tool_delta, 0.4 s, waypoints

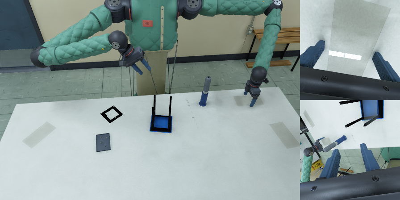R -32 752 944, 58 81 -5, -81 59 7, 43. L 644 1101 1076, 1 100 -1, 6 -1 -100, 100. Base. Camera 1114, 0 72 70, 100 1 0

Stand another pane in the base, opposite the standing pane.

R495499487512500500504 L501501503500500500472 B500500500
